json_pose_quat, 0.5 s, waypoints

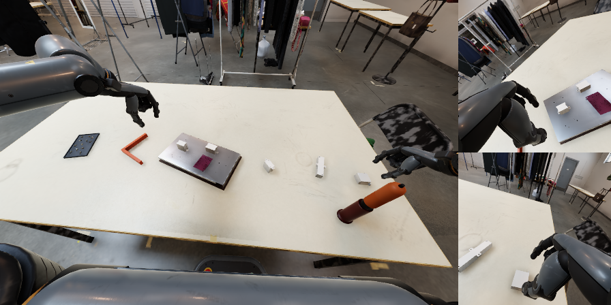R 447 -528 90, 4 34 -94, 96 -28 -6, 30, tips 17 14 124, 26 78 125, 6 44 75, -13 40 66. L 531 290 221, -10 -3 -99, -96 28 8, 27, tips 17 -16 123, 26 -76 125, 6 -44 75, -13 -40 66. Base. Camera 126 3 540, 64 2 -77, 4 -100 0
{"right": {"position": [0.447, -0.528, 0.090], "rotation": [0.127, -0.790, -0.588, -0.120], "gripper": 0.030, "thumb": [0.017, 0.014, 0.124], "index": [0.026, 0.078, 0.125], "middle": [0.006, 0.044, 0.075], "ring": [-0.013, 0.040, 0.066]}, "left": {"position": [0.531, 0.290, 0.221], "rotation": [0.049, 0.599, -0.799, -0.015], "gripper": 0.027, "thumb": [0.017, -0.016, 0.123], "index": [0.026, -0.076, 0.125], "middle": [0.006, -0.044, 0.075], "ring": [-0.013, -0.040, 0.066]}, "base": [0.000, 0.000, 0.000]}

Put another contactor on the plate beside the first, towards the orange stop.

{"right": {"position": [0.447, -0.528, 0.075], "rotation": [0.124, -0.790, -0.588, -0.119], "gripper": 0.031, "index": [0.026, 0.079, 0.125], "middle": [0.006, 0.044, 0.074]}, "left": {"position": [0.522, 0.329, 0.244], "rotation": [-0.003, 0.705, -0.709, 0.000], "gripper": 0.028, "index": [0.027, -0.076, 0.125]}}
